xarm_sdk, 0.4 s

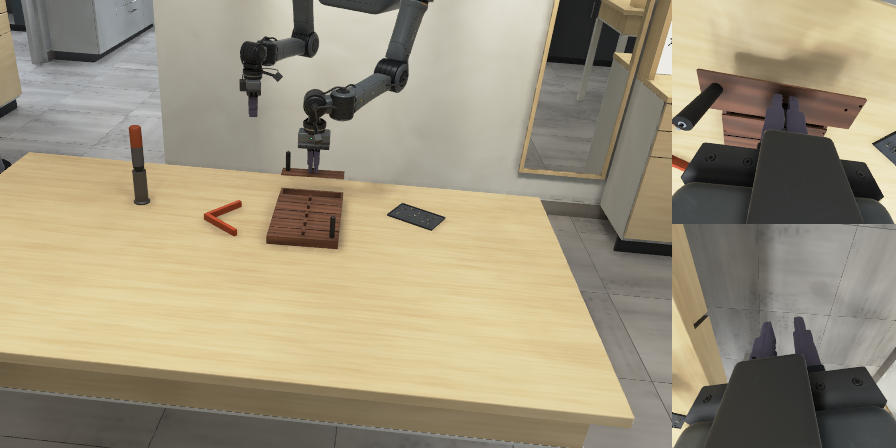R 330 -210 132, 0 0 -100, -71 -71 0, 25. L 500 184 87, -1 0 -100, -53 85 1, 7. Base. Camera 1983 1243 893, -74 -48 -48, -57 82 6
right.set_servo_cartesian([330.4, -210.3, 131.6, -179.8, -0.2, -44.9])
right.set_gripper_position(225)
left.set_servo_cartesian([500.0, 183.6, 87.1, 179.5, -0.6, -147.7])
left.set_gripper_position(61)
base.move(0.0, 0.0, 0.0)

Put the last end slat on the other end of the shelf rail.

right.set_servo_cartesian([330.4, -210.4, 131.6, -179.8, -0.2, -44.9])
left.set_servo_cartesian([500.2, 182.9, 71.4, 179.7, -0.4, -147.8])
left.set_gripper_position(0)
base.move(0.1, 0.1, 0.0)
